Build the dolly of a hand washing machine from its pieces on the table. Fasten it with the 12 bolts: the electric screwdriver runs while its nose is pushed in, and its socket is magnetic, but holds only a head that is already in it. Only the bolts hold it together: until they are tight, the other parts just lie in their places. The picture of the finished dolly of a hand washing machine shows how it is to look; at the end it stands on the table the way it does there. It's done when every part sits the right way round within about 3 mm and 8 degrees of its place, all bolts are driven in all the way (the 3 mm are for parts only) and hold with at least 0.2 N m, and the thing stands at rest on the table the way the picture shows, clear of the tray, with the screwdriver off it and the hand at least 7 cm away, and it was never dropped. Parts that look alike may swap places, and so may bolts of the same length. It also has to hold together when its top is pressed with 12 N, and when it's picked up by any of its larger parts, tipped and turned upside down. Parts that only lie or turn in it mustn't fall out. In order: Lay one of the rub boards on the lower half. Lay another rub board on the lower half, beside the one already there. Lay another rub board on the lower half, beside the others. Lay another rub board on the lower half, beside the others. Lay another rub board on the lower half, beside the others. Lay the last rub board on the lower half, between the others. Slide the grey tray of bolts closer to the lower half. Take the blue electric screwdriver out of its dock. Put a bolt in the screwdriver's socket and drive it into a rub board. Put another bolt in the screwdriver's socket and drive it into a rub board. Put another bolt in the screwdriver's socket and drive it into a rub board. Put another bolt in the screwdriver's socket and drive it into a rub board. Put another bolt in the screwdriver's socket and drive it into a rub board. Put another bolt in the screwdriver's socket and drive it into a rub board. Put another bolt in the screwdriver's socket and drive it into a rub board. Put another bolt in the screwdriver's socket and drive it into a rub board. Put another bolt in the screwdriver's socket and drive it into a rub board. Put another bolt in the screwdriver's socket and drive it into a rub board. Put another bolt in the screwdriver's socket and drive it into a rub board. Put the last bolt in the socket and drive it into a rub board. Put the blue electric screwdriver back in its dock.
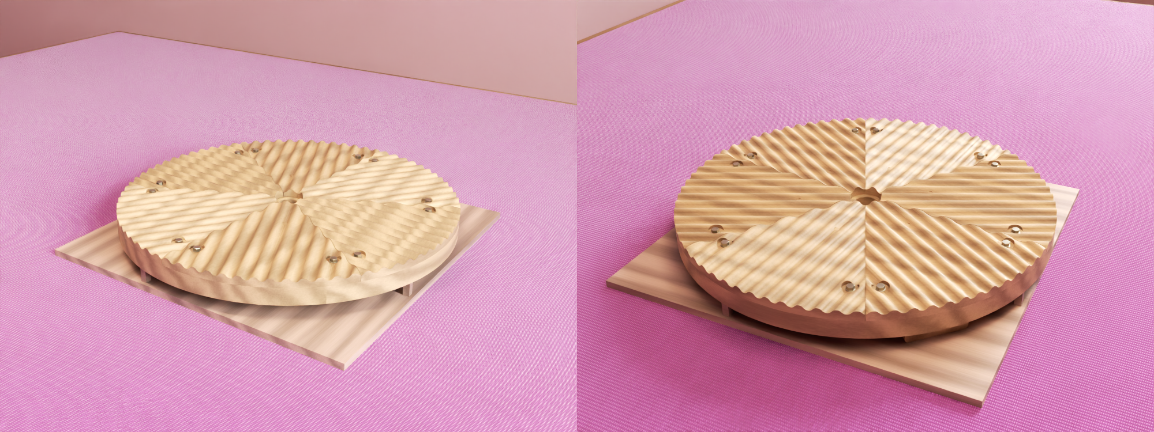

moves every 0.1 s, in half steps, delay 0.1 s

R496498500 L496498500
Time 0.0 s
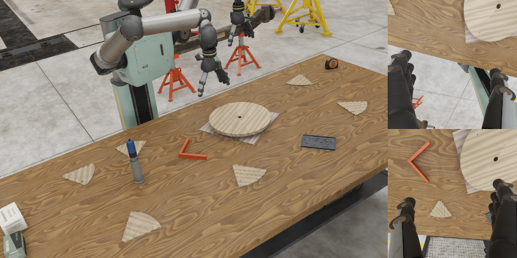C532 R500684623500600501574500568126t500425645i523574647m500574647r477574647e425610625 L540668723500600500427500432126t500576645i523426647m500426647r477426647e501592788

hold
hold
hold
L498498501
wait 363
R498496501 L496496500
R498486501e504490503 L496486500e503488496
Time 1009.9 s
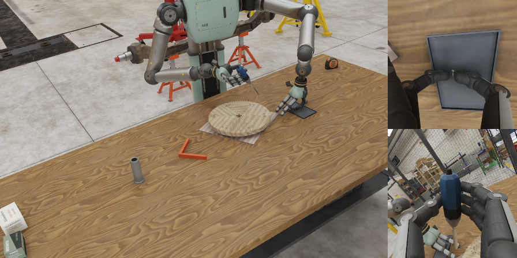C532 R535689658570485431444549433025t500477645i523520647m500519646r477519646e418716742 L604756678487599502591511541005t500512628i523400631m500489630r477398629e631651740

Lt500496501m500505500
hold
Lt500497501m500505500
Lt500497501m500504500
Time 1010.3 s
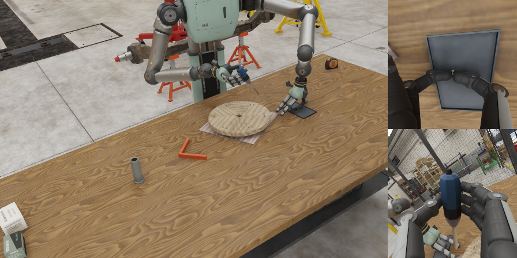C532 R535689658570485431444549433025t500477645i523520647m500519646r477519646e418716742 L604756678487599502591511541000t500509628i523401633m500492631r477398629e631652740

Lt500501500m500503498
Lt500499499i500498498m500505497r500502502
L497498504i500501500m500505496r500503503
L499494503t500496498i500501501m500506497r500505504
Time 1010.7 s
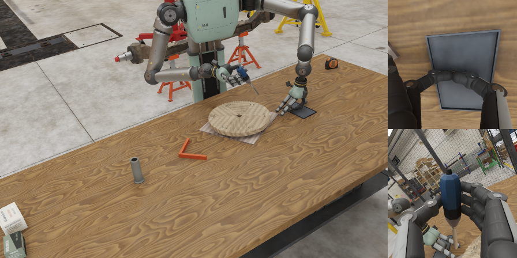C532 R535689658570485431444549433025t500477645i523520647m500519646r477519646e418716742 L604756678487599502591511541000t500508628i523402633m500494630r477398629e631652740

L499486503i500501501m500507497r500506505
L499478503t500495497i500501501m500507496r500506505
L498472501i500502501m500508496r500506505
L498470501t500494497i500503502m500509495r500507505
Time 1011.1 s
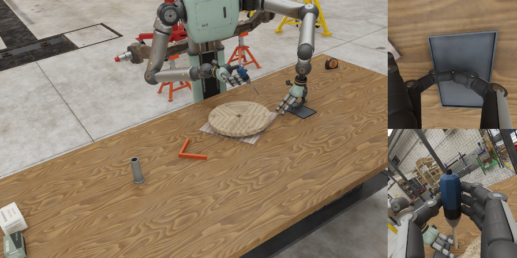C532 R535689658570485431444549433025t500477645i523520647m500519646r477519646e418716742 L604754678487599502591511541000t500508628i523405635m500494630r477404635e631650741

L498478501t500494496i500503502m500509494r500506504
Lt500493496i500506504m500510494r500505503
Li500506504m500511493r500506503
Li500506503r500506503
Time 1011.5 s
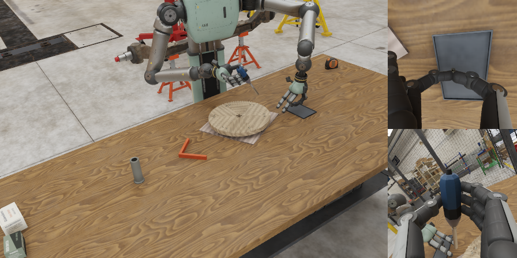C532 R535689658570485431444549433025t500477645i523520647m500519646r477519646e418716742 L604750678487599502591511541000t500508628i523409638m500495630r477411640e632648741

Lt500494496i500504502m500509494r500506503
Lt500496498m500505497
Lt500497498i500499500m500504498r500498499
Li500497498r500494497
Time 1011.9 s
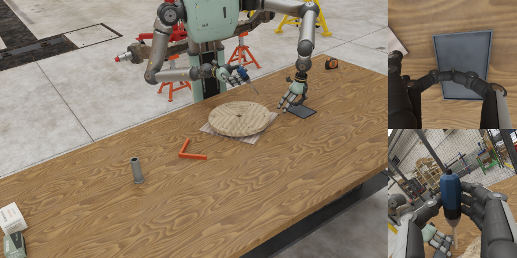C532 R535689658570485431444549433025t500477645i523520647m500519646r477519646e418716742 L604750678487599502591511541000t500508628i523415642m500495630r477418643e632649741

Li500496497r500493496
Li500496497r500494496
Li500496497r500496497
Li500497498r500497498
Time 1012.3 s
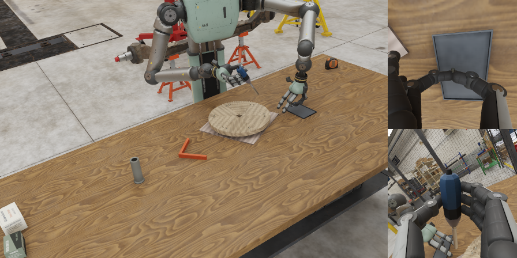C532 R535689658570485431444549433025t500477645i523520647m500519646r477519646e418716742 L604750678487599502591511541000t500508629i523411639m500494631r477411639e632649741

hold
L499496503
L499484503
Rr500480491 L498466501500498500500
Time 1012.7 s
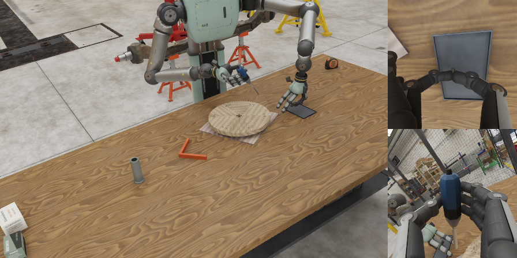C532 R535689658570485431444549433025t500477645i523520647m500519646r477519646e418716742 L604750678487599502591511541000t500508629i523409638m500494631r477408637e632648741

L492446502499490503500
L485432501498480508500
Rr500480492 L472440499497460515500e520484528
Rm500481493 L462464498497442524500
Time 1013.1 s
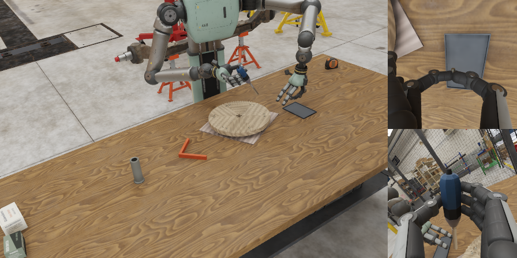C532 R535689658570485431444549433025t500477645i523520647m500519646r477519646e418716742 L602738678483598499585516551000t500508629i523409638m500494631r477408637e635645745

L457478496498434530500
L457486496503434535500i500499500
L456488494506436536500
L456488494507438537500
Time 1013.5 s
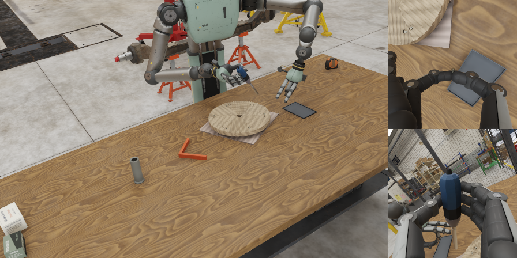C532 R535689658570485431444549433025t500477645i523520647m500519646r477519646e418716742 L592734676464592486546530584000t500508629i523408637m500494631r477408637e640648753

L454486495510438540500
L457488496514440542500i500499499e511524537
L457488496515442544500
L452488496518446545500
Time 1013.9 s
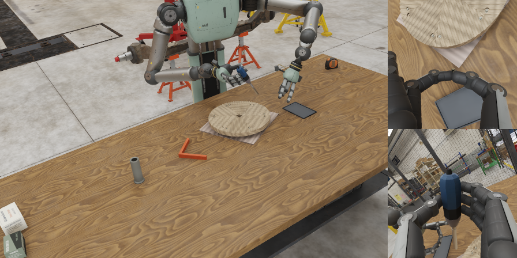C532 R535689658570485431444549433025t500477645i523520647m500519646r477519646e418716742 L582731675447581474494527596000t500508629i523407637m500494631r477408637e643654762

L443488492520448549500i500501500m500503499
L432486489521452548500t500496497
L424486487516468534500
L421486484507484517500
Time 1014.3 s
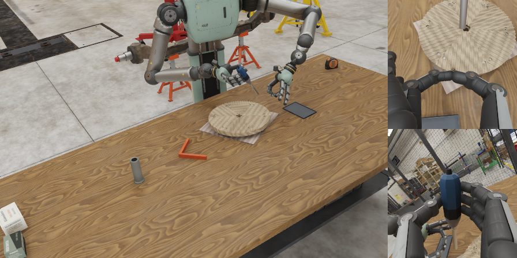C532 R535689658570485431444549433025t500477645i523520647m500519646r477519646e418716742 L569728672434566463454504588000t500508629i523408637m500494631r477408637e643661768

L437490484501494506500
L456492490e488506474
L477494496
hold
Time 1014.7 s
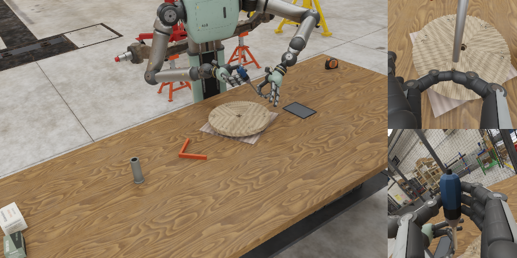C532 R535689658570485431444549433025t500477645i523520647m500519646r477519646e418716742 L557726669433563461450500586000t500508629i523408637m500494631r477408637e640665763

hold
hold
R498498501
hold
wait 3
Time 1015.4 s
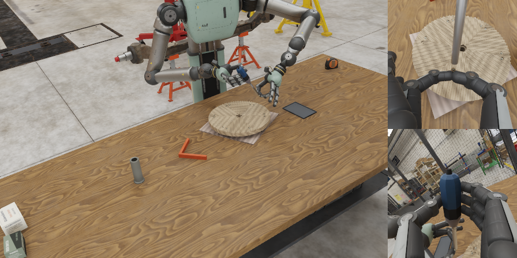C532 R535689658570485431444549433025t500477645i523520647m500519646r477519646e418716742 L557726669433563461450500586000t500508629i523408637m500494631r477408637e640665763

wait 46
Rr500481492
hold
hold
hold
hold
hold
hold
hold
hold
hold
hold
hold
hold
hold
hold
hold
hold
hold
hold
hold
hold
hold
hold
hold
hold
hold
hold
hold
hold
Re497494490
Re485482465
R498496501e476470443
Re475464434
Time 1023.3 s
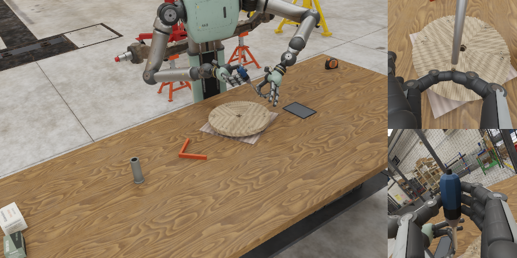C532 R535689658570485431444549433025t500477645i523520647m500519646r477519646e416715739 L557726669433563461450500586000t500508629i523408637m500494631r477408637e640665763

Re478460435
Re483460436
Re490458440
Re492458440
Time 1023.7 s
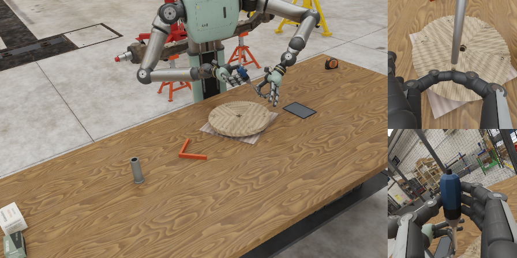C532 R535689658570485431444549433025t500477645i523520647m500519646r477519646e411707725 L557726669433563461450500586000t500508629i523408637m500494631r477408637e640665763

Re496458443
Re502458444
Re504456445
Re509458450
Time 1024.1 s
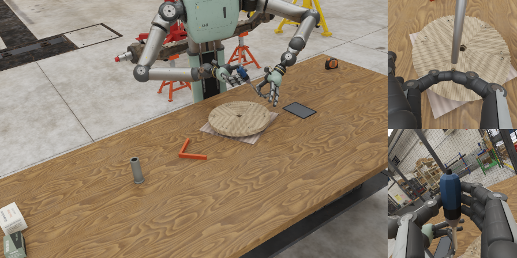C532 R535689658570484431444549433025t500477645i523520647m500519646r477519646e409697713 L557726669433563461450500586000t500508629i523408637m500494631r477408637e640665763

Re512458450
Re514458454
Re512472468
hold
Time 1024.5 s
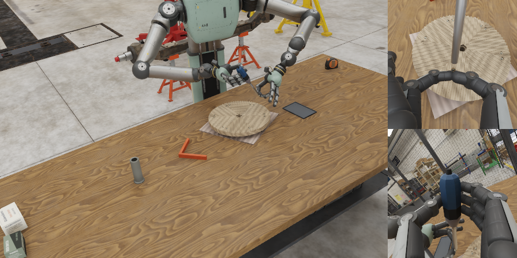C532 R535688658570484431444549433024t500477645i523520647m500519646r477519646e411688703 L557726669433563461450500586000t500508629i523408637m500494631r477408637e640665763

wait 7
Rm500481492
hold
hold
Rr500481493
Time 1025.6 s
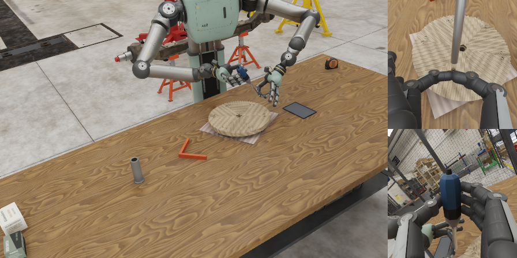C532 R535688658570484431444549433024t500477645i523519647m500519646r477519646e412687701 L557726669433563461450500586000t500508629i523408637m500494631r477408637e640665763

hold
hold
Ri500483493
hold
hold
Ri500483494
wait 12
L496498500
L493494499i500500501
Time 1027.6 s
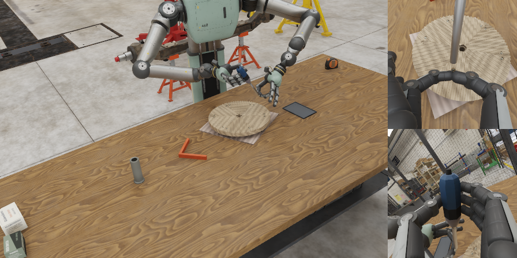C532 R535688658570484431444549433024t500477645i523519646m500519646r477519646e412687701 L557726669433563461450500586000t500508629i523408637m500494631r477408637e640665763

L492492498i500501501r500501501
L493488499i500502502
L495488498i500502501r500502501
L495488498i500502501r500502501
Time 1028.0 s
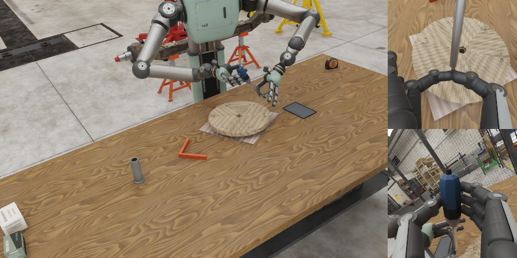C532 R535688658570485431444549433024t500477645i523519646m500519646r477519646e412687701 L556725668433563461450500586000t500508629i523409638m500494631r477409638e640665762

L495488498r500502501
L495488498i500502501
L495488498r500501501
L493486499
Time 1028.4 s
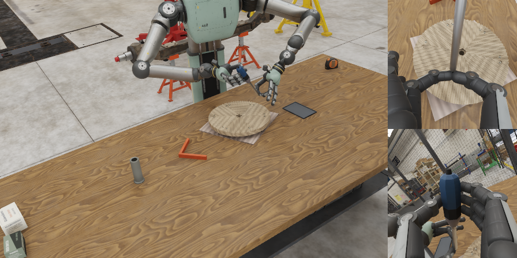C532 R535688658570484431444549433024t500477645i523519646m500519646r477519646e412687701 L555723668433563461450500586000t500508629i523411639m500494631r477411639e640664761

L492486498r500501501
L492484498
L492486498i500501501
L495490498t500496497i500502501m500506497r500502501
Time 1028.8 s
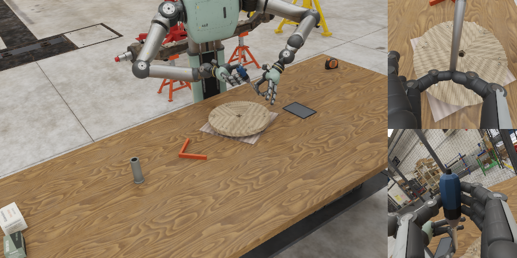C532 R535688658570484430444549433024t500477645i523519647m500519646r477519646e411687701 L555722667433563461450500586000t500508628i523412640m500493632r477412640e640664761

Lt500497499i500504502m500508495r500503502
R503506505502500499500 Lt500497499i500506503m500508495r500504502
L497496499i500506503r500505503
L499502503i500506503
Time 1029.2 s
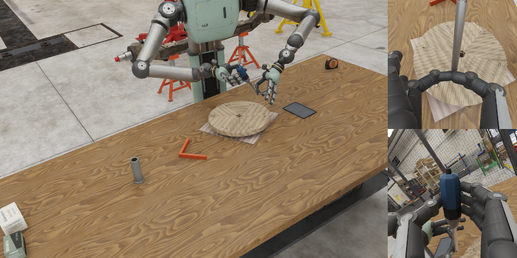C532 R535688658570484430444549433024t500477645i523519647m500519646r477519646e411687701 L554722667433563461450500586000t500507628i523415642m500496630r477414641e639664760

L499502503r500504502
hold
Li500502501
R500500504 Lr500502501
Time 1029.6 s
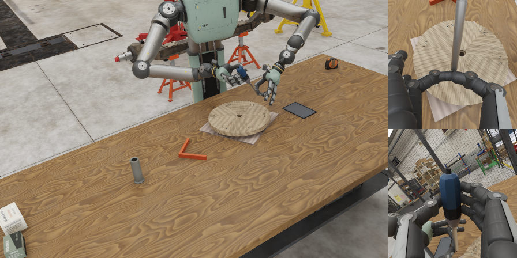C532 R535688658570484430444549433024t500477645i523519647m500519646r477519646e412687701 L555723667433563461450500586000t500507628i523421645m500496630r477420644e640664761

Lr500502501
hold
hold
Lr500501500
hold
Rm500482493
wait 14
L499498503t500499499i500493497m500503497r500493496
L499500503t500504500i500486492m500497499r500486492
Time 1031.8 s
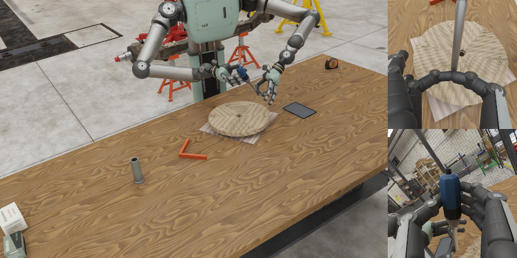C532 R535688658570484430444549433024t500477645i523519647m500519646r477519646e412687701 L555723667433563461450500586000t500507628i523422645m500496630r477422645e640664761

L500504504t500506501i500482489m500493500r500478486
L503506505t500506501i500484489
L508512507t500505501i500487490r500488491
L511516508
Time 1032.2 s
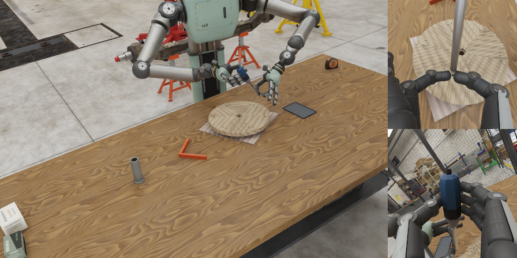C532 R535689658570485430444549433024t500477645i523519647m500519646r477519646e412687701 L556724668433563461450500587004t500511629i523403634m500490630r477401632e640665762

R493490499 L521510509t500501500
R485484497 L534502513499502498500
R476476490497496504500 L554496520496506493500
R479476482493492508500 L570492528491512484500
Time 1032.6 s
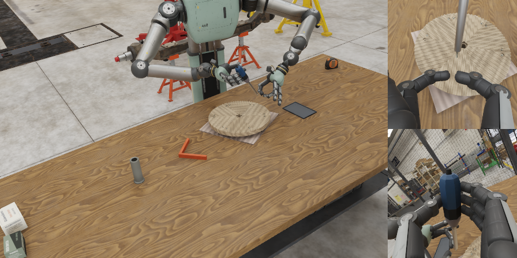C532 R533687657570485431445549433024t500477645i523519647m500519646r477519646e410686701 L562726670433563462451501587007t500513629i523398629m500489630r477398629e641664765

R492488468487484514500 L569488535485526469500e519456522
R507502458482478521500 L563484541480540456500
R514510454479474525500 L557480542478548451500
R519516455479474525500e499450473 L553482542480552451500
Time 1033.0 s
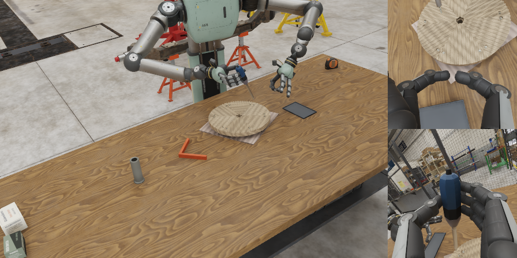C532 R533686650580487442449534421024t500477645i523519647m500519646r477519646e403675699 L577724678443575467474522594007t500513629i523398629m500489630r477398629e645656770

R522516456478472523500 L550482541483554452500
R522516456478472521500 L550480541487556455500
R520516457478474519500 L550482541489558456500
R517518461479476516500 L548482542492560456500
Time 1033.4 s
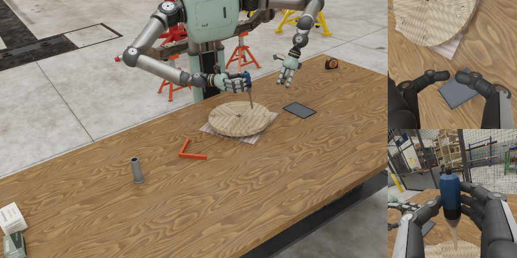C532 R538690640592494461462513408024t500477645i523519647m500519646r477519646e405666694 L589720687459588477524535591007t500513629i523398629m500489630r477398629e647648772

R513522470484480513500 L548484542496560459500e499464485
R510526481489486508500e529494482 L551482543499562460500e498452483
R505530493493494504500 L551480543502564462500e495444482
R500530500496498502500 L547482540505562468500e493440479
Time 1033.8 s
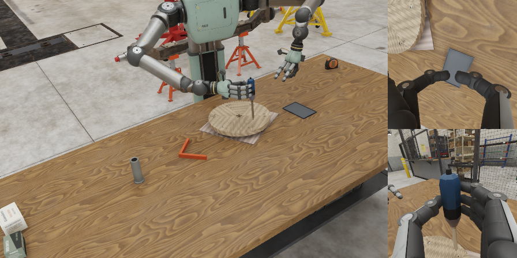C532 R541696634597498474474500403024t500477645i523519647m500519646r477519646e411664689 L600717696479597488570524567007t500513629i523398629m500489630r477398629e647640770

R497532504e512516500 L545484537509558470500e490440478
R496518502 L540486531509552475500e488442479
R496520502 L529490523507538480500e489456483
R500504500 L515490515505524488500e491466487
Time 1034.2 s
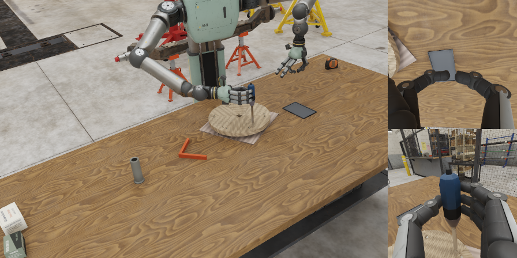C532 R541702634597499475475499403024t500477645i523519647m500519646r477519646e413667689 L610714703496600498594504533007t500513629i523398629m500489630r477398629e646628768

R500508504 L508498510503512494500
L502498504
hold
hold
hold
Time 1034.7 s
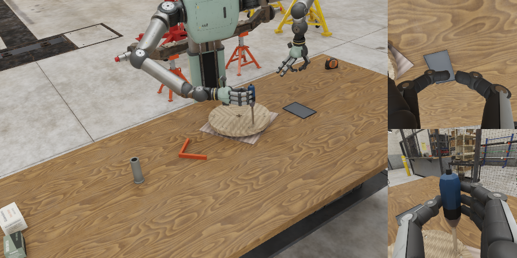C532 R541704634597499475475499403024t500477645i523519647m500519646r477519646e414668689 L612714705500600500597500526007t500513629i523398629m500489630r477398629e645623767

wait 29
R498500501
R499504498
hold
Ri500483493
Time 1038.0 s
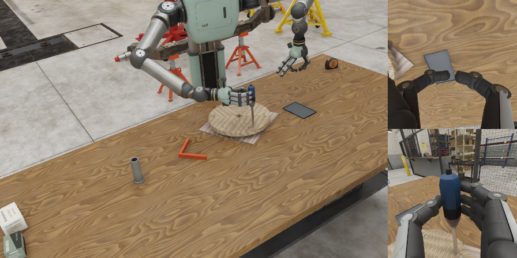C532 R541704634597499475475499403024t500477645i523519647m500519646r477519646e414668689 L612714705500600500597500526007t500513629i523398629m500489630r477398629e645623767

hold
hold
hold
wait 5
R497502504
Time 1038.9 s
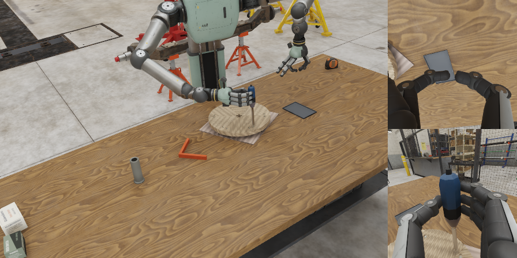C532 R541704634597499475475499403024t500477645i523519646m500519646r477519646e414668689 L612714705500600500597500526007t500513629i523398629m500489630r477398629e645623767

R494508506
R496508505
R498506501i500483494
hold
